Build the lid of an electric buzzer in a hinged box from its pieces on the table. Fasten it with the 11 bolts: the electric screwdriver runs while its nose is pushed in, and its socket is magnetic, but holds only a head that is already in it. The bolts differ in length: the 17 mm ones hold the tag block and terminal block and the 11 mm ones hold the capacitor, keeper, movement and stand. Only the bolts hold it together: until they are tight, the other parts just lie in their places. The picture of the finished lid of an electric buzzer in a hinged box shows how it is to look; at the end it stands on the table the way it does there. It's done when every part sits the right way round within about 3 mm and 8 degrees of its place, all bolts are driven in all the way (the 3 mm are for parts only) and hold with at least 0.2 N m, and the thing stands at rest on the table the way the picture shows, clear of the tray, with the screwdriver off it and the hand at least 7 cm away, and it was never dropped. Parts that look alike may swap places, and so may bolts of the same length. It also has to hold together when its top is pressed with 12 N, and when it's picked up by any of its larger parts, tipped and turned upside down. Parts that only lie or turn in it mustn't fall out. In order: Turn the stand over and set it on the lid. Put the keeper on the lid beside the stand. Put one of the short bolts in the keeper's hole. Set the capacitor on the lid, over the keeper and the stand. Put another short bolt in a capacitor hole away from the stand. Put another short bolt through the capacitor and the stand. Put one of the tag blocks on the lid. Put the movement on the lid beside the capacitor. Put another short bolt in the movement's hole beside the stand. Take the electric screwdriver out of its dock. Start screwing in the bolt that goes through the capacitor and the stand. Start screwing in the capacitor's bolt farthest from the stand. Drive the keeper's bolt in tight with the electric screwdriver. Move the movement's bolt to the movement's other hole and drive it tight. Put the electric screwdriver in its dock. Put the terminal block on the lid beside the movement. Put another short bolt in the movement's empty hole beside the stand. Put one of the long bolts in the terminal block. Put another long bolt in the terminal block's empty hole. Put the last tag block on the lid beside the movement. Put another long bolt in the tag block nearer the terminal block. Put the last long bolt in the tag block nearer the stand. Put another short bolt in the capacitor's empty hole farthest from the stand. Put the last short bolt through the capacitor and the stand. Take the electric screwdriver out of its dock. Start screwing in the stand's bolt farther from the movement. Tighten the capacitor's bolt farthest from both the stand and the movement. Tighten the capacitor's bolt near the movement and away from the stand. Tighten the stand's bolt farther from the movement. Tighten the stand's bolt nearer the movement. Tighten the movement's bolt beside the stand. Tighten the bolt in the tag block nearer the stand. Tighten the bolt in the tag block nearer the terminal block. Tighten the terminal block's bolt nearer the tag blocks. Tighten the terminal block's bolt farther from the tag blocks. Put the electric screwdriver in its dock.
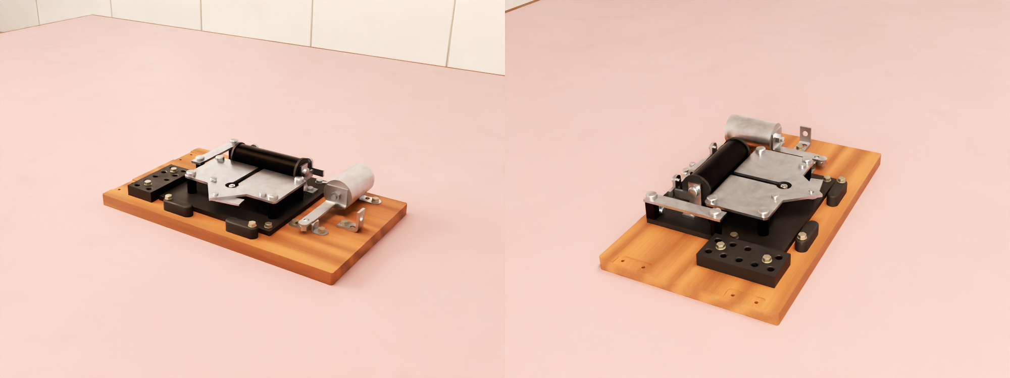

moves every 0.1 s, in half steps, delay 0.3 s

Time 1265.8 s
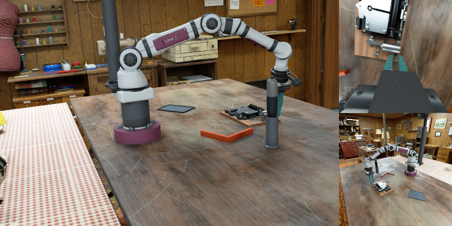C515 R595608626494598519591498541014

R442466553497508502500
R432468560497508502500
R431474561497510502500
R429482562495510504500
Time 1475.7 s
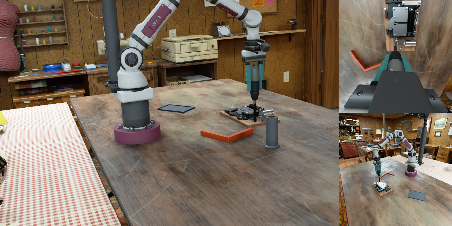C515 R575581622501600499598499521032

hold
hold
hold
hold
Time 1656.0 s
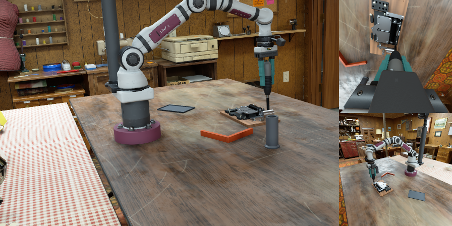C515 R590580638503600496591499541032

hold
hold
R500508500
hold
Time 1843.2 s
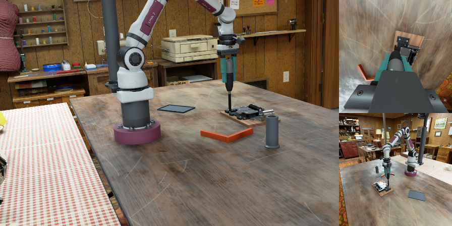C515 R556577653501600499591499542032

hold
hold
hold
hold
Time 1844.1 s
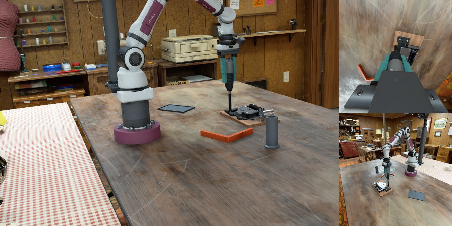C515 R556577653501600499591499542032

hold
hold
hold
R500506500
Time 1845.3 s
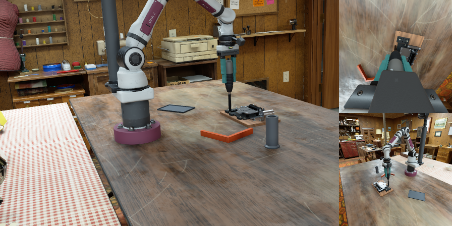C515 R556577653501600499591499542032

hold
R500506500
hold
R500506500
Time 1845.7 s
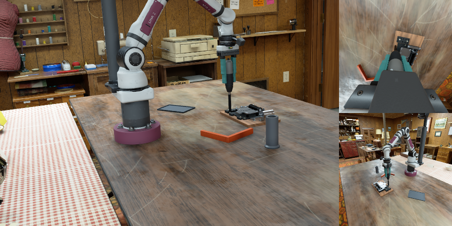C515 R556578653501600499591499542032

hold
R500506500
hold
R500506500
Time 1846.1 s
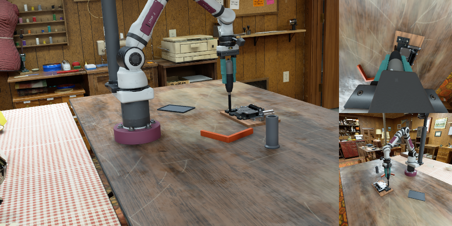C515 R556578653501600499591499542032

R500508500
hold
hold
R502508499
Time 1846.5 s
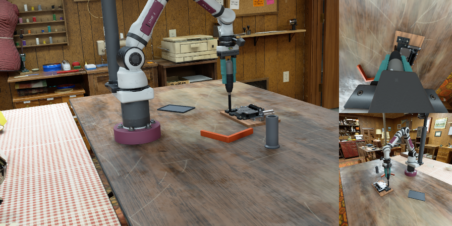C515 R556578653501600499591499542032

hold
hold
R501506502
R500506503
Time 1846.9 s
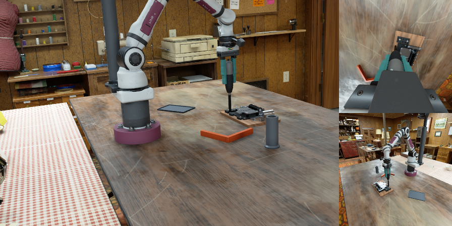C515 R556578653501600499591499542032

hold
R500508500
R500508500
hold
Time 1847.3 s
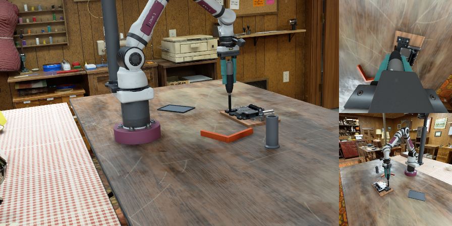C515 R556578653501600499591500542032

hold
R501508502
hold
hold
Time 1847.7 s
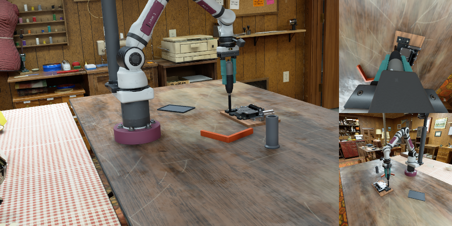C515 R556579653501600499591499542032

hold
hold
hold
hold
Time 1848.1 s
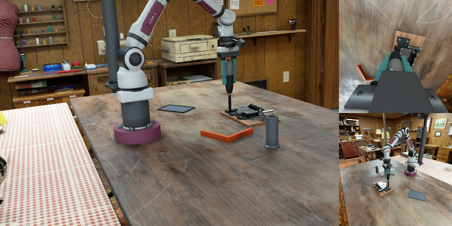C515 R556579653501600499591500542032

hold
hold
hold
hold
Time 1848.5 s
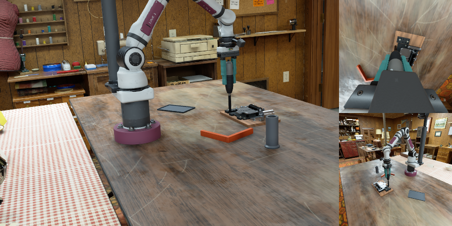C515 R556579653501600499591500542032

hold
hold
hold
hold
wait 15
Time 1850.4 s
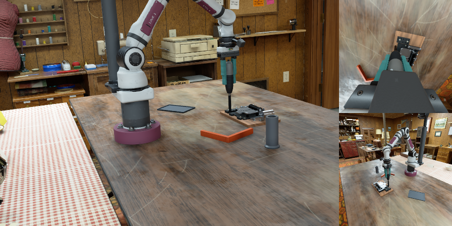C515 R556579653501600499591500542032

hold
hold
hold
hold
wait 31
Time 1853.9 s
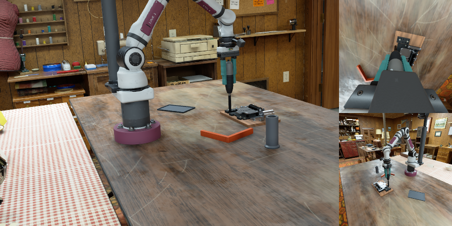C515 R556579653501600499591500542032

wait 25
R500506500
R500502500
R499496498
R500496500502496499500
R500498500500494500500
R501498502500496500500
R501496502
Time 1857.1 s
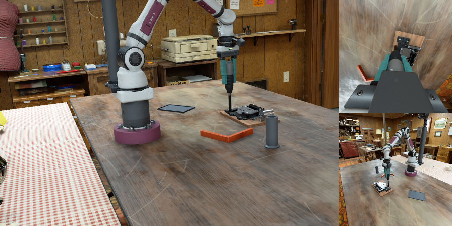C515 R556578653501600499591499542032

R501492502
R501488504
R495480521502502499500
R486480535500504500500
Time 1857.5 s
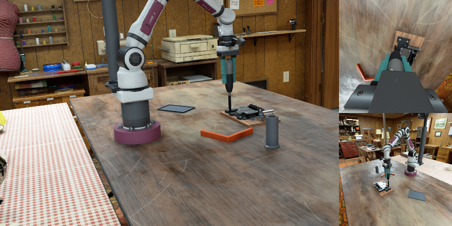C515 R556578653501600499590499545032

R485486533500504500500
R488496524
R492500513501502502500
hold
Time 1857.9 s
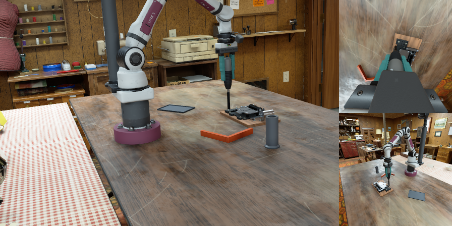C515 R554575657502600499590499543032

hold
hold
hold
hold
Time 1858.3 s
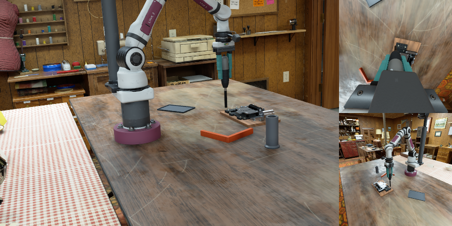C515 R553574660501600499591499542032

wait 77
R504498502
R513496508
R515498511
R512502509
R508504507
hold
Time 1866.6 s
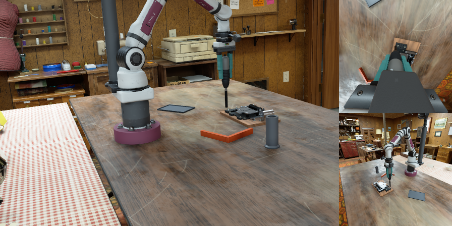C515 R554574661501600499591499542032

R500500500
R500500500
R500500500
hold
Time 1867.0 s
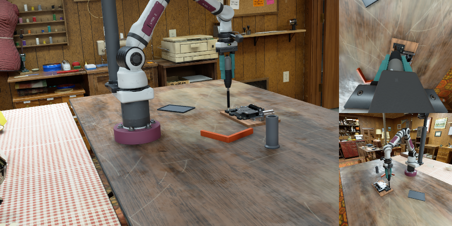C515 R556575663501600499591499542032

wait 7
R500500500
R500502500
R500502500
hold
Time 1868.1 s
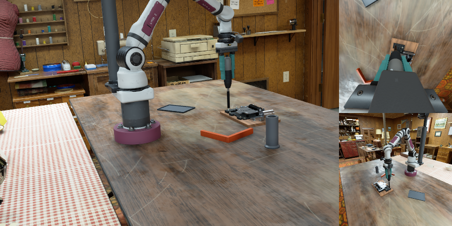C515 R556575662501600499591499542032

R499500498
R500500497
hold
R502500499
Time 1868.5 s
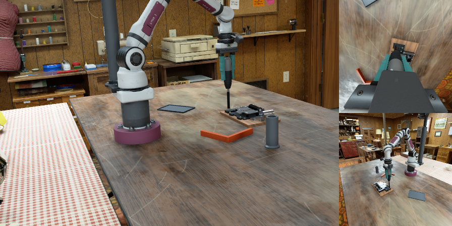C515 R556576662501600499591499542032

hold
R500500500
hold
hold
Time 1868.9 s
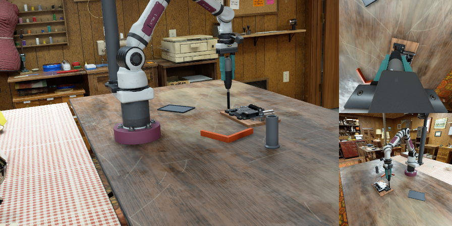C515 R556576662501600499591500542032

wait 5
R500502500
R500504500
R499506498
hold
hold
hold
hold
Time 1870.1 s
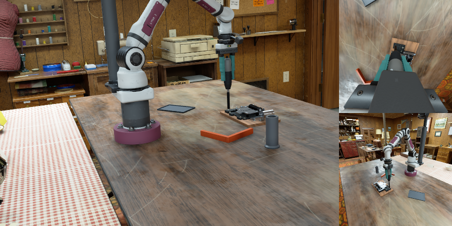C515 R556577662501600500591499542032

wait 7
R499506498
hold
R500506500
R501506502
hold
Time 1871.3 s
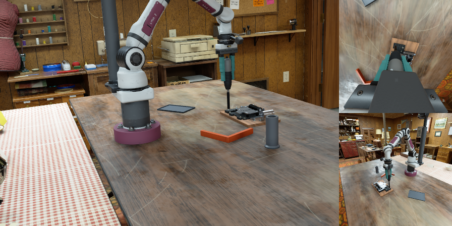C515 R555577662501600500591499542032

hold
R500506500
hold
hold
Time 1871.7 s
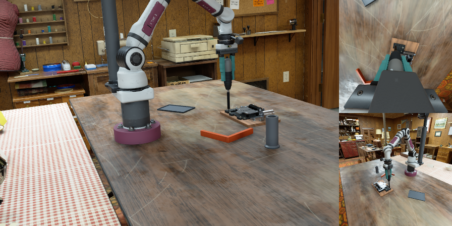C515 R556577662501600499591499542032

R503506500
R502508499
hold
hold
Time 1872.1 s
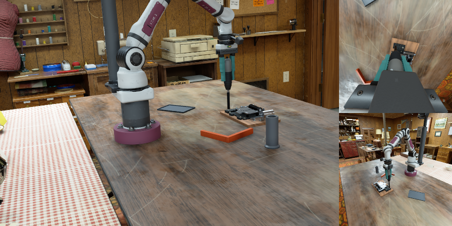C515 R556577662501600499591500542032

hold
hold
R500506500
hold
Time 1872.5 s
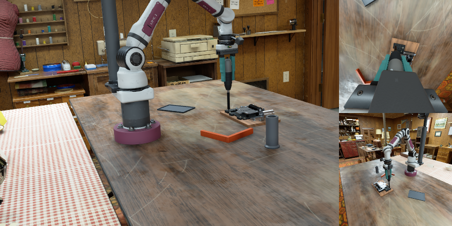C515 R556577662501600500591500542032

hold
R500506500
R500508500
hold
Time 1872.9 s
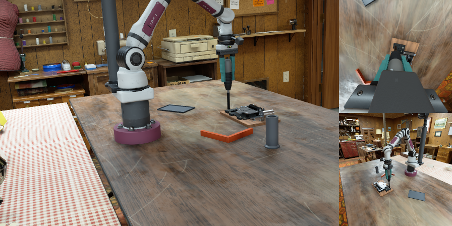C515 R556577662501600499591500542032

R500508500
hold
hold
R502506499
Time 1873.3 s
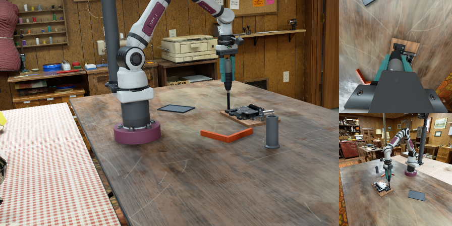C515 R556578662501600499591500542032

hold
R502508499
R500508500
R500508500
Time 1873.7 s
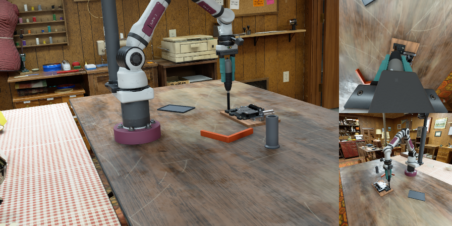C515 R556578662500600499591500542032

hold
R500508500
hold
R500508500
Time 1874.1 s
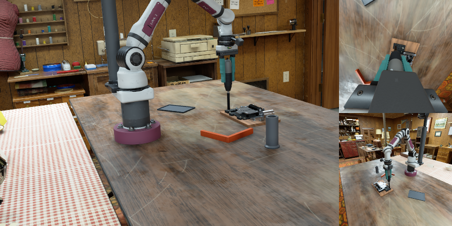C515 R556578662501600499591500542032

hold
R502508499
hold
R500510500
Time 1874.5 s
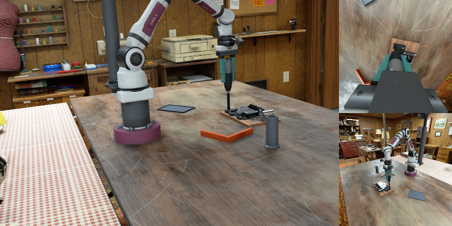C515 R556578662501600499591500542032

hold
hold
hold
hold
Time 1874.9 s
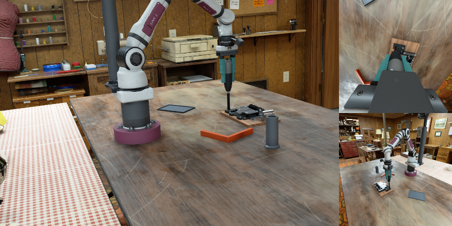C515 R556579662501600499591500542032

R502508499
hold
hold
hold
